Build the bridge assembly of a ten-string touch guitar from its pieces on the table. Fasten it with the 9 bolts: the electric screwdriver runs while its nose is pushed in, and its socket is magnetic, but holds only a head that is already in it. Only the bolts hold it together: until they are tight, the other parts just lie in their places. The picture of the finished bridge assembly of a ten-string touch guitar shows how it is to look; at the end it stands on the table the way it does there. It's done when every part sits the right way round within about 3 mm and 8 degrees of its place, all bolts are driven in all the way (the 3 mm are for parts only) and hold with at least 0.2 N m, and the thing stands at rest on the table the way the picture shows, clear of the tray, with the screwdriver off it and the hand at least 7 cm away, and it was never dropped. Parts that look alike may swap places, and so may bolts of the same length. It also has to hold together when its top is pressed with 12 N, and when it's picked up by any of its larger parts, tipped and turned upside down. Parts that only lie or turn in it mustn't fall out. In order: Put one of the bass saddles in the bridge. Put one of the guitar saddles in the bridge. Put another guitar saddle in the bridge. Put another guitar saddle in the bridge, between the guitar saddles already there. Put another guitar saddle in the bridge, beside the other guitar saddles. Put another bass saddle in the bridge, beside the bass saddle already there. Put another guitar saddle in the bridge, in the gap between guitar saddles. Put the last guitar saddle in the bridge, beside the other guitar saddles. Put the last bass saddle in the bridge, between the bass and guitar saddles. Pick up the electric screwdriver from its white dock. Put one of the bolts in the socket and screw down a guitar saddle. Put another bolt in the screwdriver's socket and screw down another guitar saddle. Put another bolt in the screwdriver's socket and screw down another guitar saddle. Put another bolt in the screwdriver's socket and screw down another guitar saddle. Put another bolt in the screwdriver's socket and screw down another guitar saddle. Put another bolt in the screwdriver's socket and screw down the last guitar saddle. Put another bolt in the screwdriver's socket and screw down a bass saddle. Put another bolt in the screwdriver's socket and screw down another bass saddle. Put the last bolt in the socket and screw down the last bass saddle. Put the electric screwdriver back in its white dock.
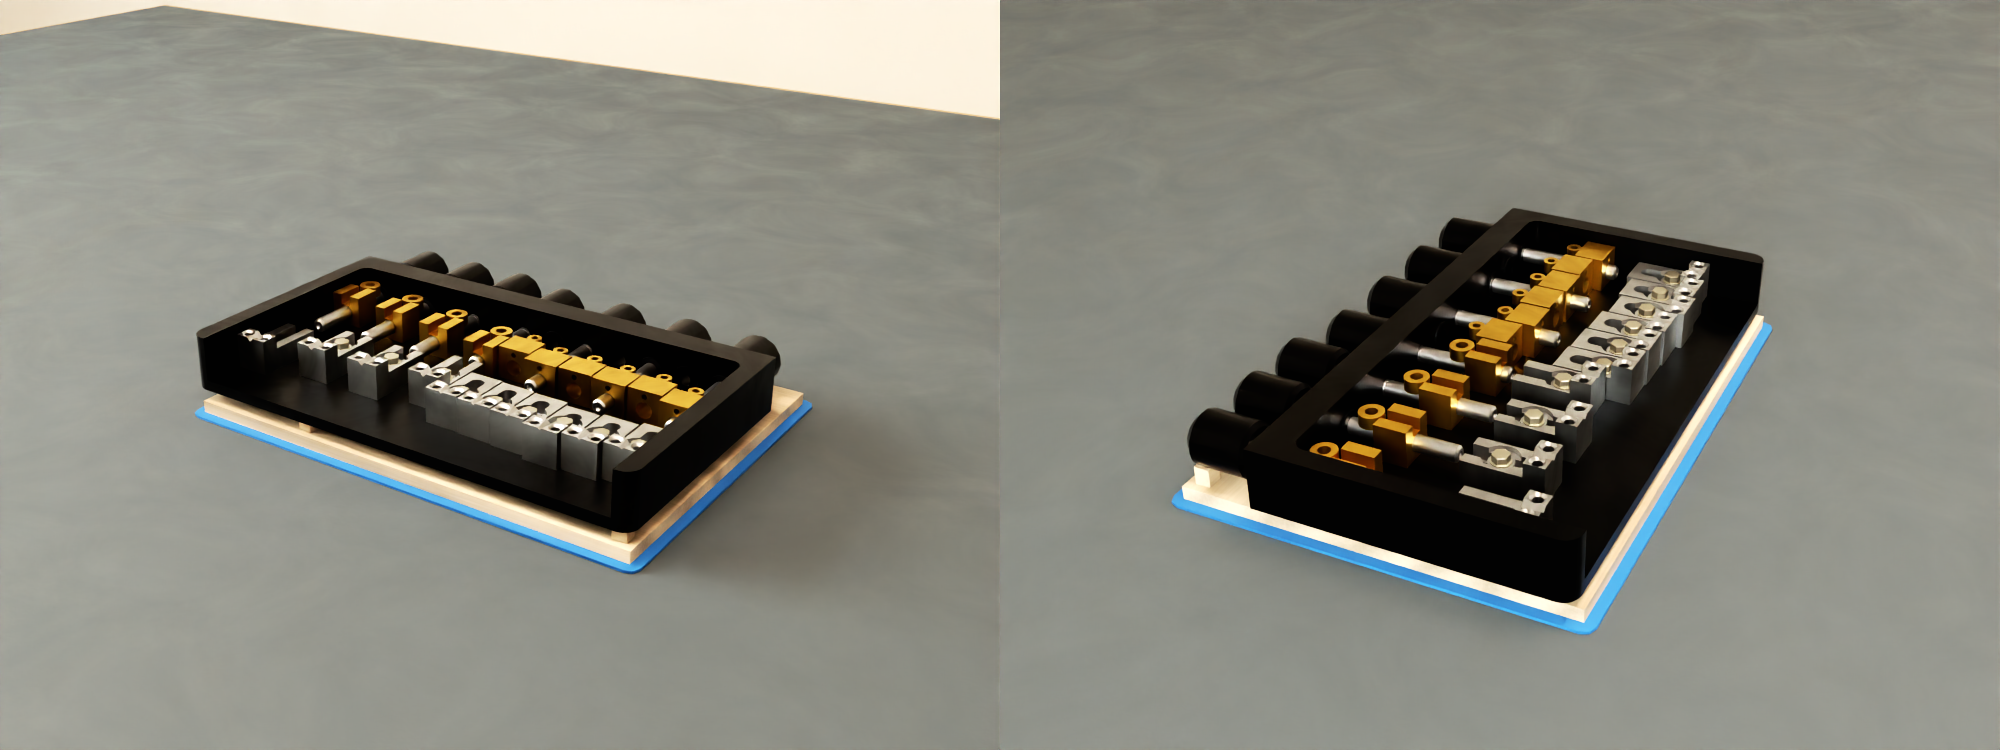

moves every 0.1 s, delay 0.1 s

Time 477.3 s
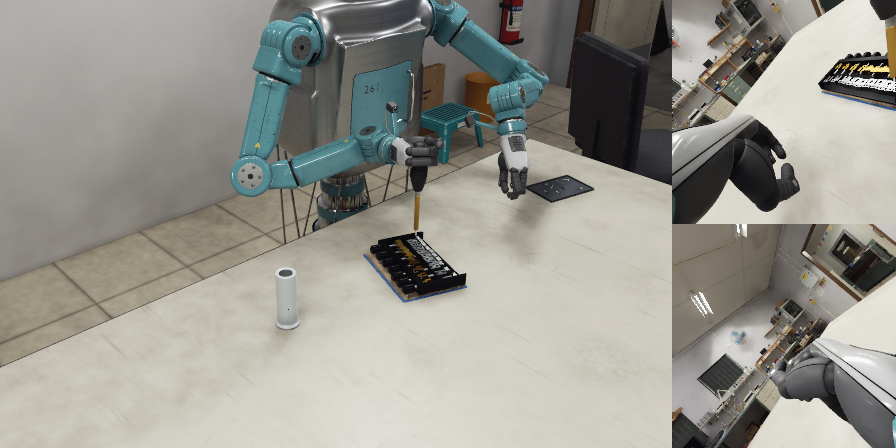C528 R563640596594489468468494406000t536565601i519534573m505533572e458668629 L605677622496600497480502598003t518466607i518440608m506457574e628640712

R500502500 L540499532499494502500
R500502500 L541501532499494502500
L541503532499494502500
L541504532499494502500
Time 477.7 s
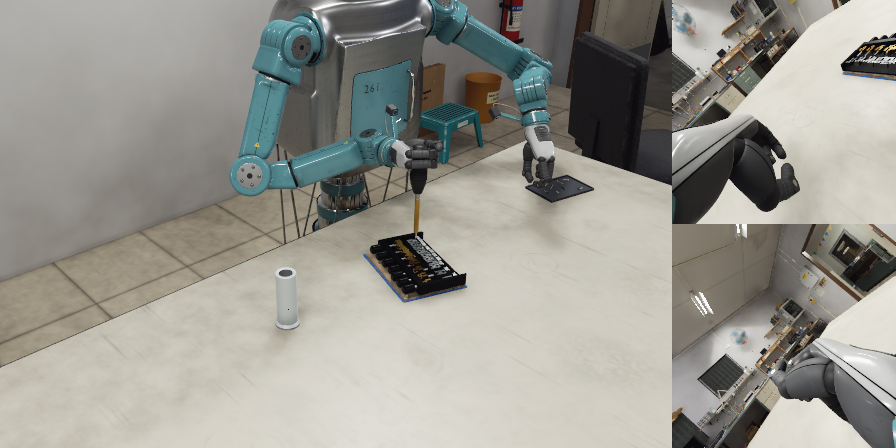C528 R563642596594489468468494406000t536565601i519534573m505533572e458667629 L622677635494600495471503596003t518466607i518440608m506457574e635637729

R500500500 L541506531499494502500
L541508530499494502500
L540509530499494502500
Ri503510483 L540509529499494501500
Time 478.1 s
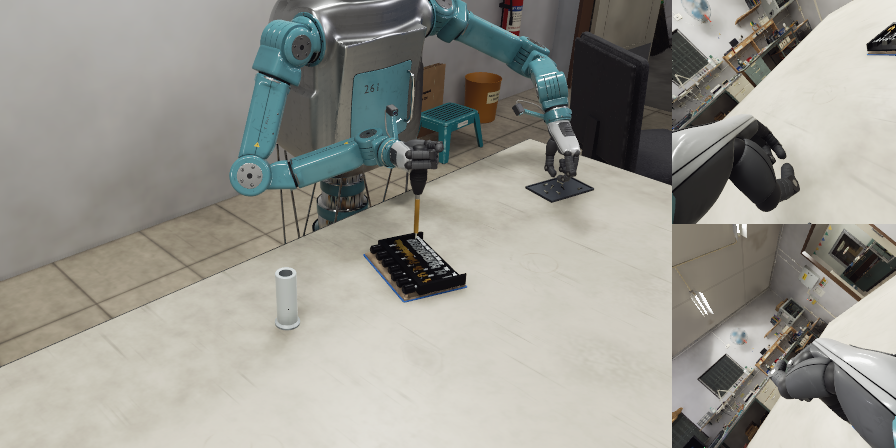C528 R563642596594489468468494406000t536565601i519534573m505533572e458668629 L637679647492599493464503593003t518466607i518440608m506457574e637633746

R500500501 L540509529499494501500e501487525
L540510529499494502500
R500500500 L539513529498494502500
L538517528498494501500
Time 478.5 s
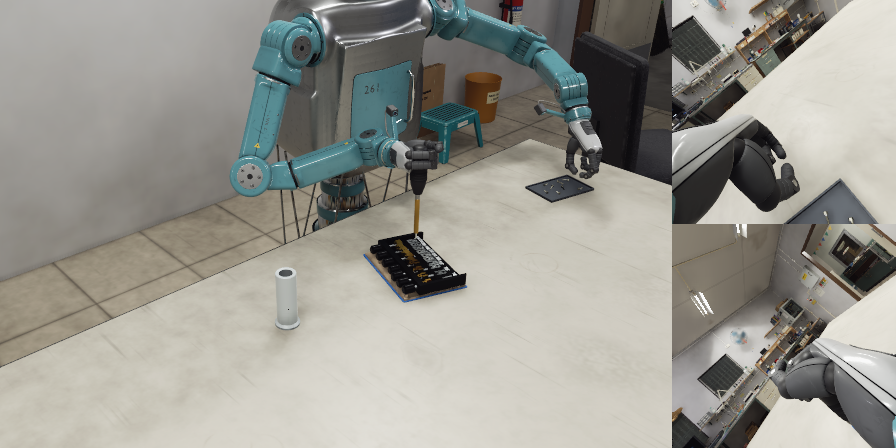C528 R563642597594489468468494406000t537565601i520534573m505533572e458668629 L656684661489599490455504589003t518466607i518440608m506457574e637628757

L537520529498494501500
R500500500 L535521529498494501500
L529520524499495501500
R500500500 L522516517499496501500
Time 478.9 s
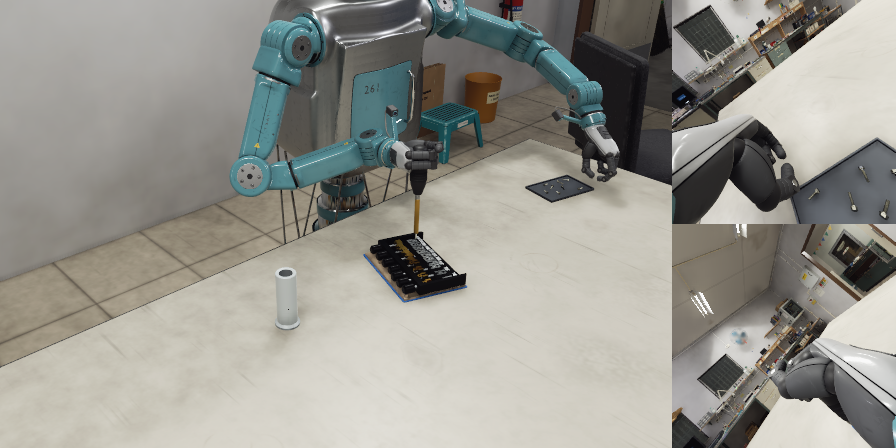C528 R563642597594489468468494406000t537565601i520534573m505533572e458668629 L672692673488598486447506585003t518466607i518440608m506457574e636626763

Rt498503499 L512509508
L505504503
hold
hold
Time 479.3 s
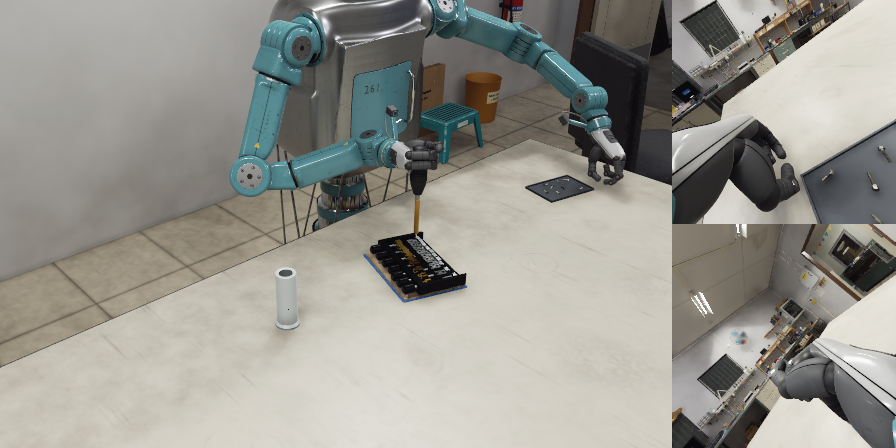C528 R563642596594489468468494406000t537565602i520534573m505533572e458668629 L676696676488598485445506583003t518466607i518440608m506457574e635627763

L499500500
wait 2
Rt497504498
hold
R500500500
R500501500
